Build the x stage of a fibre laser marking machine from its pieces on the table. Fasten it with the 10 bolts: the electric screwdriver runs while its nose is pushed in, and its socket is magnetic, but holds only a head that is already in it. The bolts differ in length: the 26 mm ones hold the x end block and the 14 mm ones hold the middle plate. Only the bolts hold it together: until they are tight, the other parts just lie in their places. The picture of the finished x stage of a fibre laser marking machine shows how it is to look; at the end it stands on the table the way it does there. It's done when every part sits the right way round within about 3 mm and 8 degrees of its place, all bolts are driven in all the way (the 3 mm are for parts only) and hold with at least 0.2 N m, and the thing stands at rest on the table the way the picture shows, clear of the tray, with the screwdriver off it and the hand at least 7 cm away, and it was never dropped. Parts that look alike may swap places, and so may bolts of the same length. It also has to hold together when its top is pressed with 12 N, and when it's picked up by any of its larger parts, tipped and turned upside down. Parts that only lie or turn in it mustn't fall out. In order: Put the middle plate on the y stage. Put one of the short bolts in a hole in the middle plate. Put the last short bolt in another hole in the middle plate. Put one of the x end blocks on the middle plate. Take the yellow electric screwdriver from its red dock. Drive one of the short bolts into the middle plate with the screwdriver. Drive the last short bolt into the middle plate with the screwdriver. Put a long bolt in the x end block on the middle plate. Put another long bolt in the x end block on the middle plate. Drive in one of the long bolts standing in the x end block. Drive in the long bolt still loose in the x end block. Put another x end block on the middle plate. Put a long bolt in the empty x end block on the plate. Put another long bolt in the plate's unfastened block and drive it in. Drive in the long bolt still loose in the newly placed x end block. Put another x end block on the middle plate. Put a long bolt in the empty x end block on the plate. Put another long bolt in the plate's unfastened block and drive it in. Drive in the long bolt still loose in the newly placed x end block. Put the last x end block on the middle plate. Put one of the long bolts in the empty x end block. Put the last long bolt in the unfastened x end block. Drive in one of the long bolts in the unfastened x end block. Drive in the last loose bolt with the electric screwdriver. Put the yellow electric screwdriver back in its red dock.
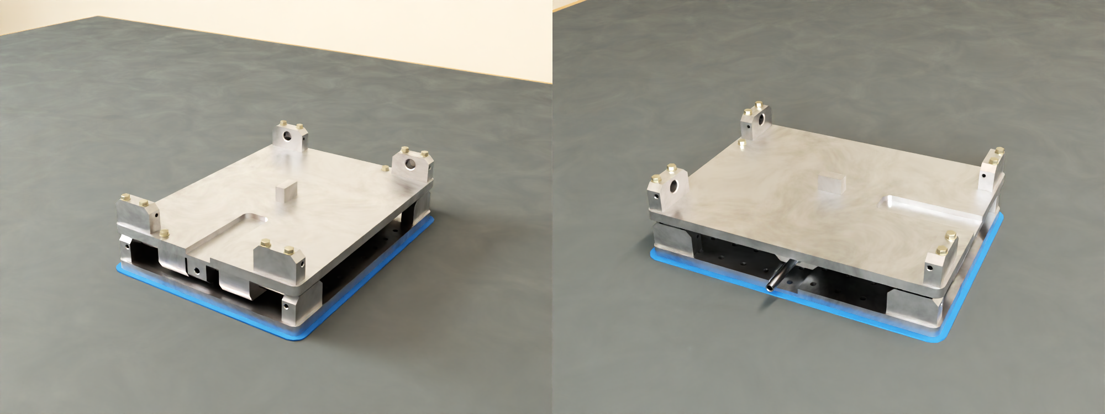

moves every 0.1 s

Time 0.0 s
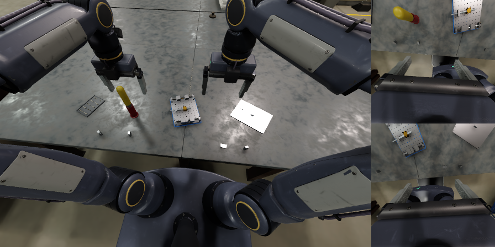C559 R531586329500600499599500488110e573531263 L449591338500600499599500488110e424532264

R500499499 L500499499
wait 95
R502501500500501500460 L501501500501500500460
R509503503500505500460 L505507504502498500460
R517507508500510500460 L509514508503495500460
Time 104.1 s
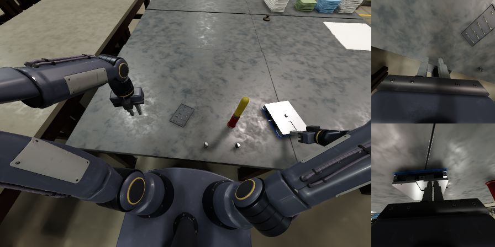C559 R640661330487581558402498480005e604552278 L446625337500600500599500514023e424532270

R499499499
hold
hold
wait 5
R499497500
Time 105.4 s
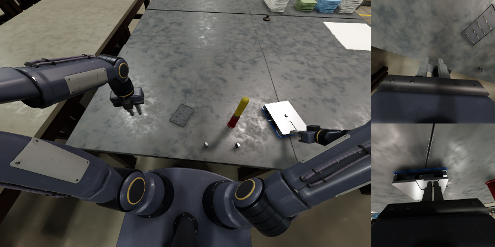C559 R640660330487581557402498480005e603551278 L446625337500600500599500514023e424532270

hold
R499500499
R499500499
R500501500
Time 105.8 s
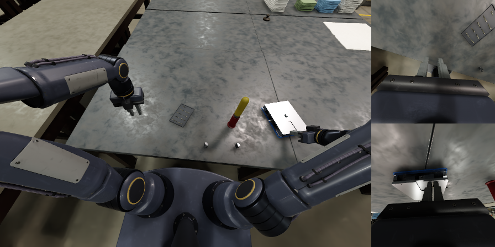C559 R640661330487581557402498480005e604551278 L446625337500600500599500514023e424532270

R500501500
hold
hold
R500499499
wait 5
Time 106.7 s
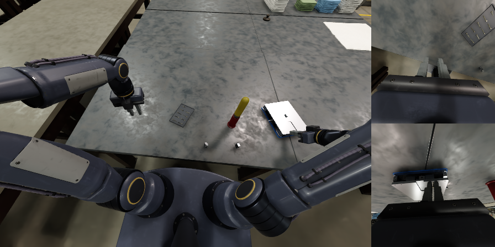C559 R640661330486581557402498480005e604552278 L446625337500600500599500514023e424532270

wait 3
R500500499
hold
R500501500
R500502500
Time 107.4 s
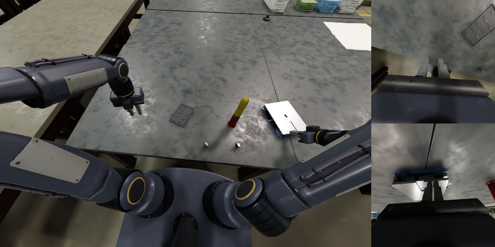C559 R640661330486581557402498480005e604552279 L446625337500600500599500514023e424532270

R500502500
hold
hold
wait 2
R499500500500500500514
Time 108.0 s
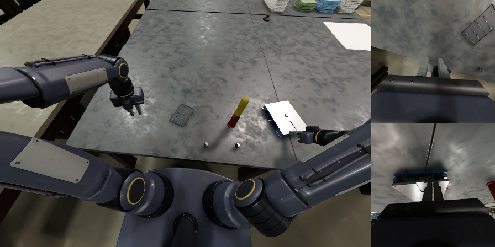C559 R640662330486581557402498480005e604552279 L446625337500600500599500514023e424532270

R499500500500500500507
hold
R500499499
hold
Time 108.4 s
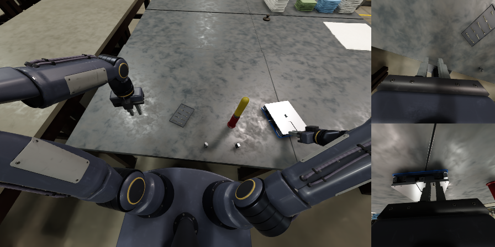C559 R640662330486581557402498480012e604552279 L446625337500600500599500514023e424532270

hold
hold
hold
hold
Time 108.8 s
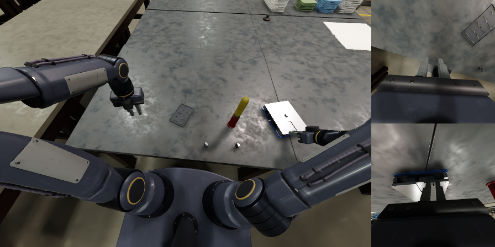C559 R640662330486581557402498480012e604552279 L446625337500600500599500514023e424532270

hold
hold
hold
hold
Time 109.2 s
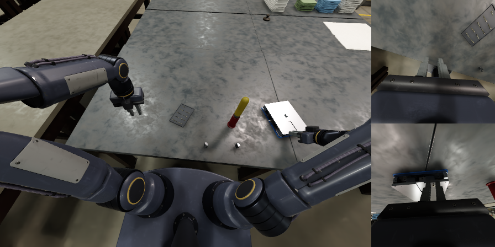C559 R640662330486581557402498480012e604552279 L446625337500600500599500514023e424532270

hold
hold
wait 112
R499494499 L503501502498499500488
R499486499 L509502508495496499500
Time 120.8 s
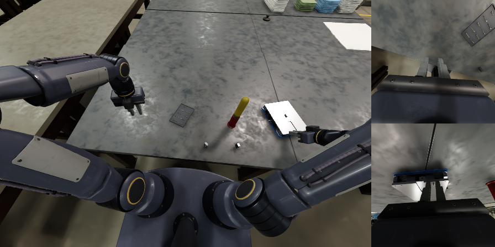C559 R640661330486581557402498480012e604552279 L447625338500600498599501515023e425532271

R501478497 L517505515492493498500
R503473494500500499500 L524509521490490496500
R507474487 L528511524489489496500
R510478480 L529511526488489495500
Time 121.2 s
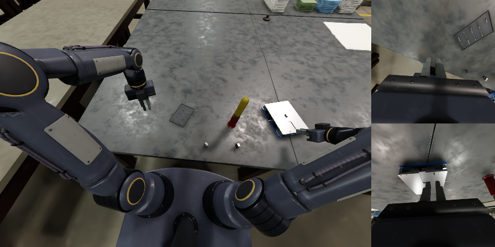C559 R642651327487581557402499480012e600547274 L458629347506598483596500529011e429535289

R514484475 L530512526489488494500
R516489473501500499500 L530514526489488494500
R514492474 L529515525489489494500
R511492477 L529516525489488493500
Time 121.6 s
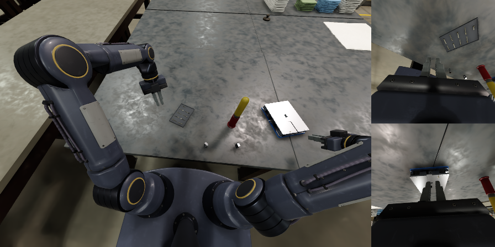C559 R648646316488581558402500480012e600545269 L471635358518593468589498546011e436544309

R506494486 L528516524490488492500
R502497493 L528517523491488491500
R500499498 L527519523491488491500
L527520523491488490500
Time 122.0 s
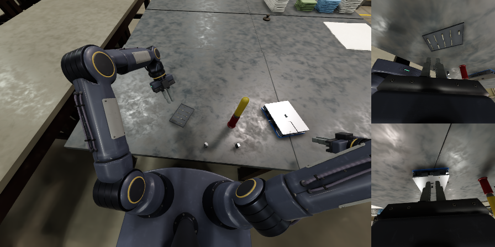C559 R650645313488581558402500480012e600545268 L483643369535584460579496561011e440557323

L526521522492488490500
L525523520492488490500
L524525519493488490500
L522528518493487489500
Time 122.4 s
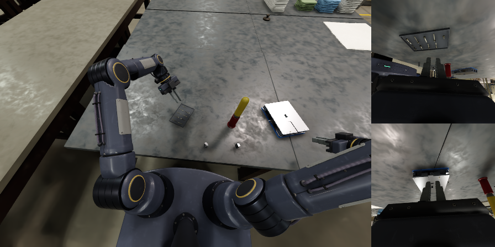C559 R650645313488581558402500480012e600545268 L494653377554573458567494574011e442572334

L517529514494487488500
L511530510494487488500
L506524506495488488500
L503517502495488488500
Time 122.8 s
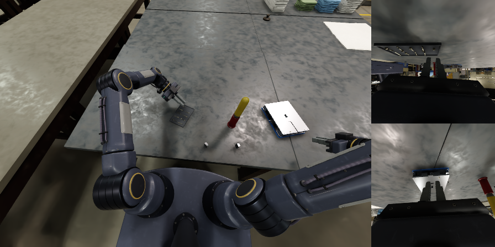C559 R650645313488581558402500480012e600545268 L499663381570560462553492584011e438586339

L500510500497490491500
L499505499
L499502499
L500501499500500500500
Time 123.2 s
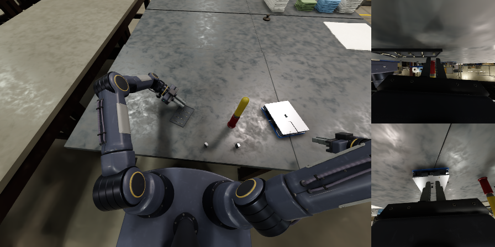C559 R650645313488581558402500480012e600545268 L499667381578553467544491589011e434590340

L499500499
hold
hold
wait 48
L499503499500501500500
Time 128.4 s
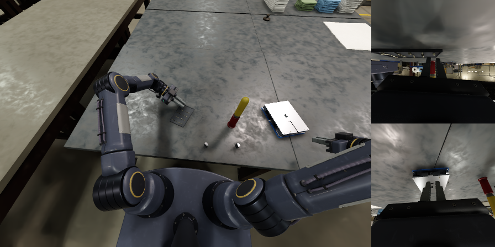C559 R650645313488581558402500480012e600545268 L499667381578553467544491589011e434590340

L499506500500502500500
L499506500
L499504500
L499503499
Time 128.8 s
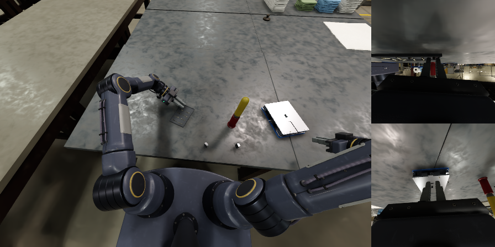C559 R650645313488581558402500480012e600545268 L498669382577553465546491588011e435592340

hold
hold
L500500499500500500488
hold
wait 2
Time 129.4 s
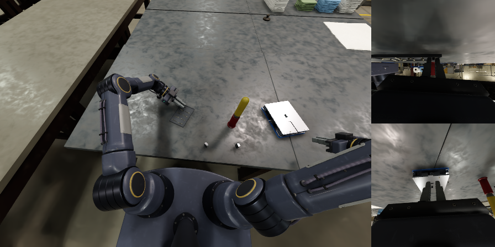C559 R650645313488581558402500480012e600545268 L499669382577553466546490588006e435593341

L499501498
hold
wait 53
L499500499
L500493499500502502500
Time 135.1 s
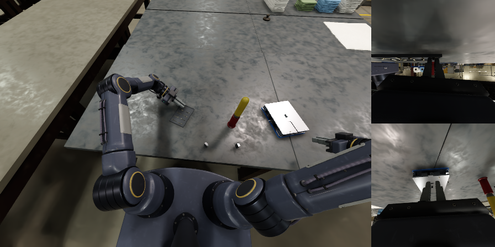C559 R650645313488581558402500480012e600545268 L498669382577553465546491588006e435593341

L501485499501504504500
L503478500502507507500
L505477500502510509500
L511479500502511510500
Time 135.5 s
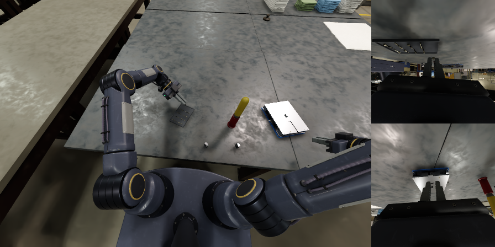C559 R650645313488581558402500480012e600545268 L500661382567562458557494582006e441587340

L516484501503511510500
L520488501503511510500
L521492502503510509500
L520493502503508507500
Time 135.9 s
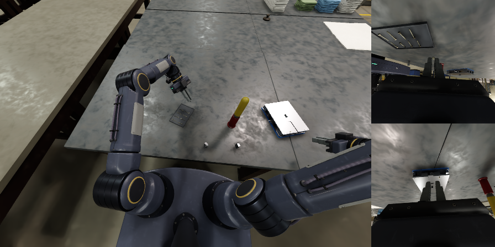C559 R650645313488581558402500480012e600545268 L509656383550572452569500572006e454586341

L516494501503506505500
L510495500
hold
hold
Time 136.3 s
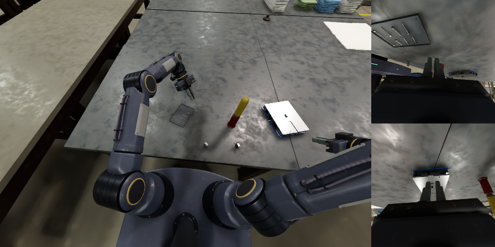C559 R650645313488581558402500480012e600545268 L513655383546575452572501570006e460588341

hold
hold
B500495500
B500485500
B500473500
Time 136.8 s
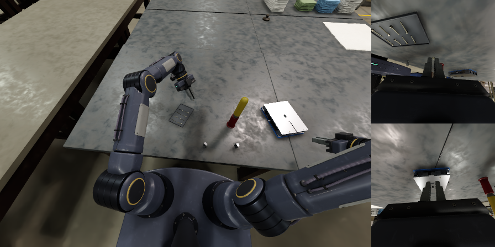C559 R650645313488581558402500480012e601545268 L513655383546574452572500570006e461588340

B500462500
B500452500
B500445500
B500439500
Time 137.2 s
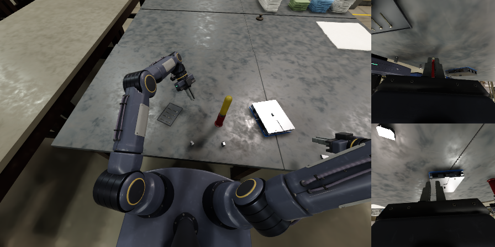C559 R650645313488581558402500480012e600545268 L513655383546575452572500570006e460588341

B500434500
B500433500
B500433500
B500435500
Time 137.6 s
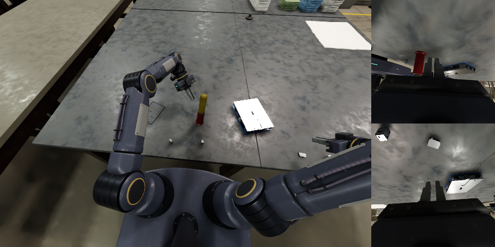C559 R649645313488581558402499480012e600545268 L512655383546575452572500570006e459588341

B500438500
B500447500
B500455500
B500465499
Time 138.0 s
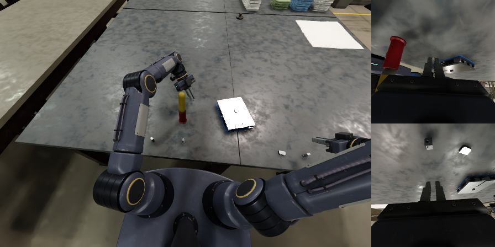C559 R649646313488581558402499480012e599545268 L512655383546575452572501570006e459588341

B500476499
B500487500
hold
hold
